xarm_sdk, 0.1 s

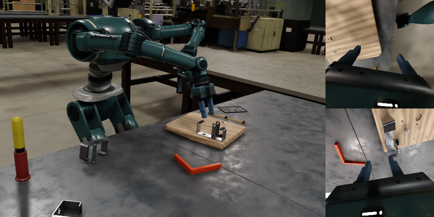R 585 -45 912, 34 -5 -94, 14 99 0, 49. L 364 172 913, 0 -1 -100, -88 47 0, 104. Base. Camera 1056 -1209 1353, -48 81 -33, 85 53 5
right.set_servo_cartesian([584.6, -45.2, 912.3, -179.8, 20.3, 172.0])
right.set_gripper_position(378)
left.set_servo_cartesian([364.1, 171.8, 912.8, -179.9, -0.3, -118.4])
left.set_gripper_position(802)
base.move(0.0, 0.0, 0.0)

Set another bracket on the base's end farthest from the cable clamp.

right.set_servo_cartesian([574.4, -96.3, 905.3, -179.5, 19.7, 167.7])
left.set_servo_cartesian([364.3, 171.6, 912.7, -179.9, -0.3, -118.4])
base.move(0.0, 0.1, 0.0)
